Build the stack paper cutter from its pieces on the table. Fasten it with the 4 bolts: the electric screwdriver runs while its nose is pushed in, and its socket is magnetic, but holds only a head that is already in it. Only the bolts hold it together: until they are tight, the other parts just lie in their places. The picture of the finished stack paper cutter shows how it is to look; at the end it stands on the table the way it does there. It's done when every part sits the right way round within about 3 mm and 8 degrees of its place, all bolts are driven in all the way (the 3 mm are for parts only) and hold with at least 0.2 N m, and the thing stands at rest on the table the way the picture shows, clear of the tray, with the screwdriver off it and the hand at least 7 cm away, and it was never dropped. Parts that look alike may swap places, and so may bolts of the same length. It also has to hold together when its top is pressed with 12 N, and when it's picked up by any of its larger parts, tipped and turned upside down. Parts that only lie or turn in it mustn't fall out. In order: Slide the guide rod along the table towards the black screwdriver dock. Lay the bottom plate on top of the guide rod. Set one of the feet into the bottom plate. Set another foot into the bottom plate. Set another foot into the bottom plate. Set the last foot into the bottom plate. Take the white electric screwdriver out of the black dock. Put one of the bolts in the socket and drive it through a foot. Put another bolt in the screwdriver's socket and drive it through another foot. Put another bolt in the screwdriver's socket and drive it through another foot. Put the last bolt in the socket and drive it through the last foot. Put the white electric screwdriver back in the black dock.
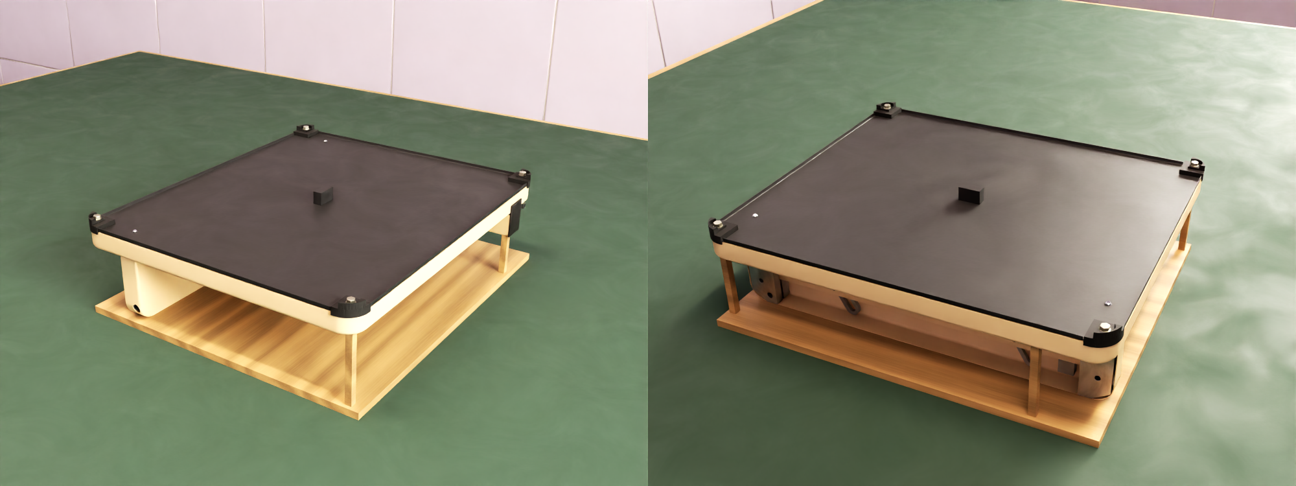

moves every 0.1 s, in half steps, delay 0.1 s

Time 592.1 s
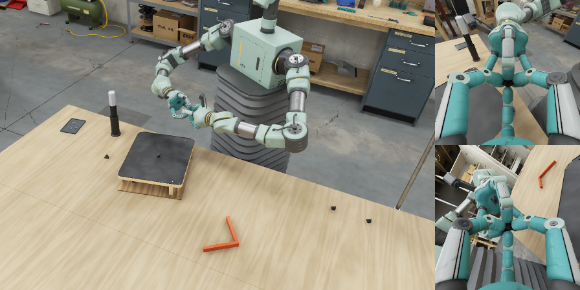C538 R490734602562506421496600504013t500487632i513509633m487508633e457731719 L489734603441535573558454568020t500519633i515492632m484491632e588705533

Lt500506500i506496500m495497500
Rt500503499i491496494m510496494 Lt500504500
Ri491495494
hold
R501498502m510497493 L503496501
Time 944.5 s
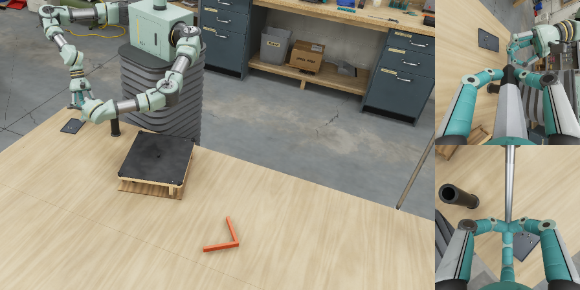C538 R368759632521588458403522498000t500493633i506505633m493504633e317681710 L382740603460551576467414540022t500520646i514492646m481490646e468702592

R503496501i496496496 Lt499480490
Lt499480490
Rm506497496 Lt499480490
Lt499480490
Lt499480490
Lt499480490
Lt499480490
Lt499480490
R501500506 Lt499480490
R496502511m505497496 Lt499480490
R494506516t500502498i497497497m504497497 Lt499480490
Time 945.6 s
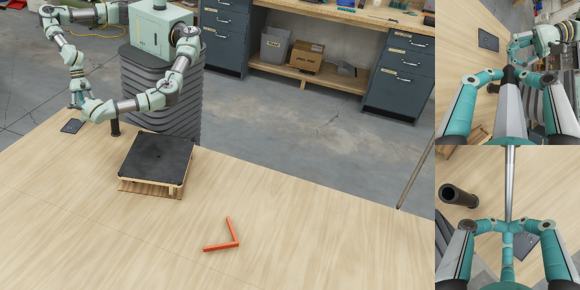C538 R368759632521588458403522498000t500493633i506505633m493504633e317681710 L382740603460551576467415540022t500520646i514492646m481490646e468702592

R493508519 Lt499480490
R495508518i498497498m503498498 Lt499480490
Rt500502499i498498498 Lt499480490
Lt499480490
R502500504 Lt499480490
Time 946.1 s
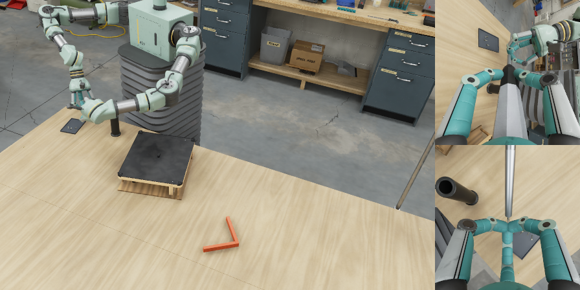C538 R367760635521588458403522498000t500493633i506504633m493504633e316682712 L382740603460551576467414540022t500520646i514492646m481490646e468702592

Lt499480490
Lt499480490
Ri499498499 Lt499480490
Rm502499498 Lt499480490
Lt499480490
Lt499480490
Lt499480490
Lt499480490
Lt499480490
Lt499480490m522516485
Lt499480490
Lt499480490
Lt499480490
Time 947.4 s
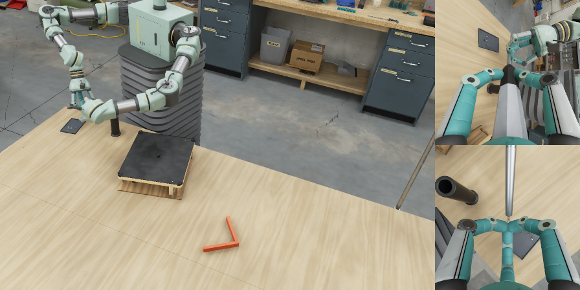C538 R367760635521589458403522498000t500493633i506504633m493504633e316682712 L382740603460551576467414540022t500520646i514492646m481490646e468702592

Lt499480490
Lt499480490
Lt499480490
Lt499480490
Lt499480490
Lt499480490
Lt499480490
Lt499480490
Lt499480490
Lt499480490
Lt499480490
Lt499480490
Lt499480490
Lt499480490
Lt499480490
Lt499480490m522517486
Lt499480490
Lt499480490
Lt499480490
Lt499480490
Lt499480490
Lt499480490
Lt499480490
Lt499480490
Lt499480490
Lt499480490
Lt499480490
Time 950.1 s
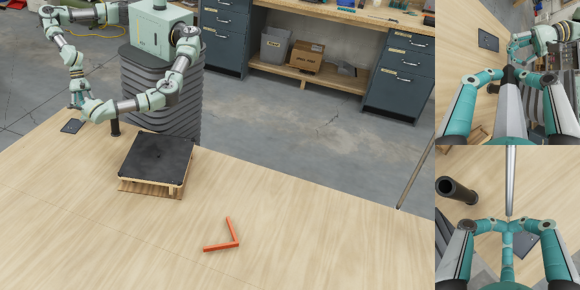C538 R367760635521589458403522498000t500493633i506504633m493504633e316682712 L382740603460551576467414540022t500520646i514492646m481490646e468702592

Lt499480490
Lt499480490
Lt499480490
Lt499480490
Lt499480490
Lt499480490
Lt499480490
Lt499480490
Lt499480490
Lt499480490
Lt499480490
Lt499480490
Lt499480490
Lt499480490
Lt499480490
Lt499480490
Lt499480490
Lt499480490
Lt499480490
Lt499480490
Lt499480490i481516485
Lt499480490
Lt499480490
Lt499480490
Lt499480490
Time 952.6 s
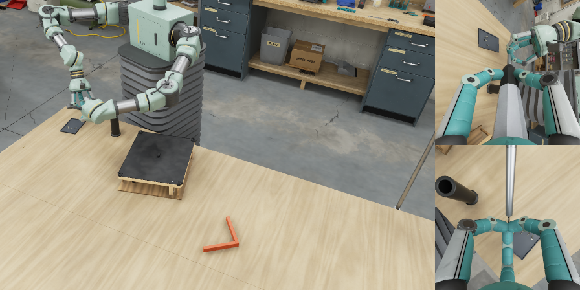C538 R367760635521589458403522498000t500493633i506504633m493504633e316682712 L382740603460551576467414540022t500520646i515492646m481490646e468702592

Lt499480490
Lt499480490
Lt499480490
Lt499480490
Lt499480490
Lt499480490
Lt499480490
Lt499480490
Lt499480490
Lt499480490
Lt499480490
Lt499480490
Lt499480490
Lt499480490
Lt499480490
Lt499480490
Lt499480490i480515485
Lt499480490
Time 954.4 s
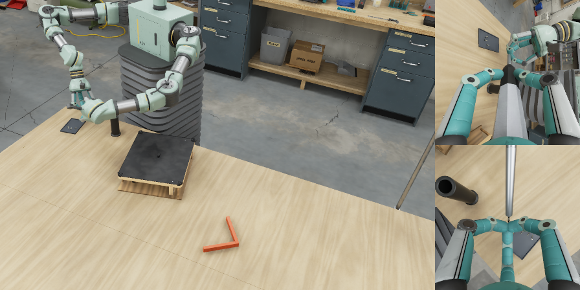C538 R367760635521589458403522498000t500493633i506504633m493504633e316682712 L382740603460551576467414540022t500520646i514492646m481490646e468702592

Lt499480490
Lt499480490
Lt499480490
Lt499480490
Lt499480490
Lt499480490
Lt499480490
Lt499480490
Lt499480490
Lt499480490
Lt499480490
Lt499480490
Lt499480490
Lt499480490
Lt499480490
Lt499480490
Lt499480490
Lt499480490
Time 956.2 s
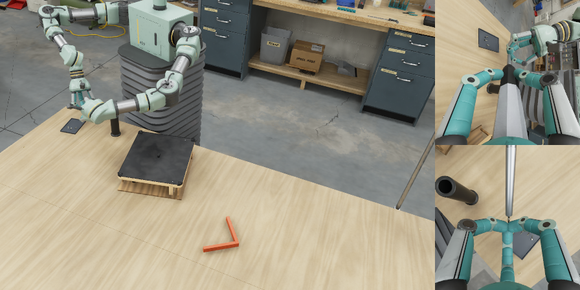C538 R367760635521589458403522498000t500493633i506504633m493504633e316682712 L382740603460551576467414540022t500520646i514492646m481490646e468702592

Lt499480490
Lt499480490
Lt499480490
Lt499480490
Lt499480490
Lt499480490
Lt499480490
Lt499480490
Lt499480490
Lt499480490m522517485
Lt499480490
Lt499480490
Lt499480490
Lt499480490
Rt500501499i499499499 Lt499480490
Rt500499499i501500499m500500499 Lt499480490
Rt500496499i504501499m497502499 Lt499480490
Rt500495500i505502500m496502500 Lt499480490
Lt499480490
Rm498501500 Lt499480490
